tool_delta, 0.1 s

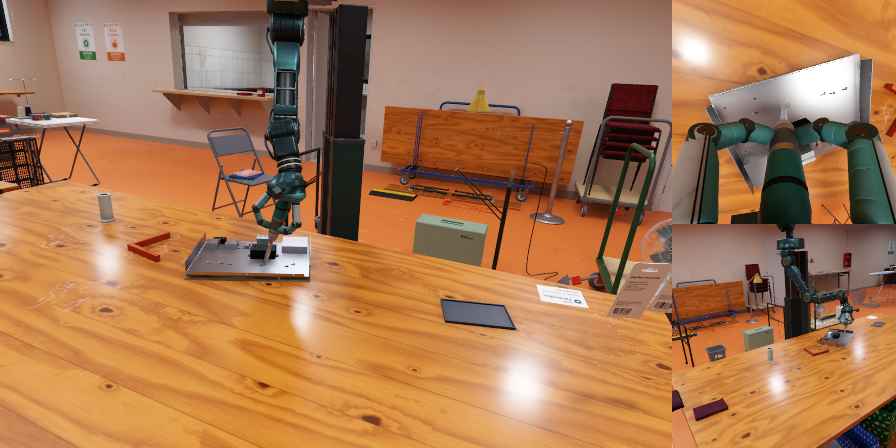R -138 379 997, -28 96 -2, -73 -20 66, 24, tips 0 -21 136, 18 11 136, -16 9 136. Base. Camera 494, 2 34 94, 100 -5 0

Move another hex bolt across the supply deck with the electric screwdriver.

R502502499500500500485t500516489i485483485m513486487 B500500500
